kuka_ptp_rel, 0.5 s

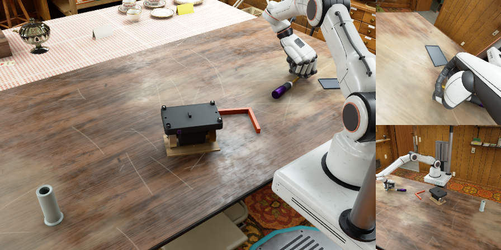R joints 27 59 58 -62 112 114, 571 -387 1, 2 -10 -100, -98 -18 0, 0, tips 25 59 154, 26 75 157, 9 64 90, -14 61 80, -31 59 73. Torso joints 428. Camera -271 785 766, 66 -46 -60, -58 -82 0

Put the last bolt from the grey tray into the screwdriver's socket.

PTP_REL {A1 0.16, A2 0.51, A3 -0.90, A4 -0.30, A5 0.42, A6 -0.51}
GRIP(0.4)
SET_index({index_x 0.0, index_y 0.8, index_z 0.9})
SET_middle({middle_x 0.0, middle_y -1.1, middle_z 1.9})
SET_ring({ring_x -0.1, ring_y 0.1, ring_z 0.9})
SET_little({little_x 1.2, little_y -1.2, little_z 1.7})
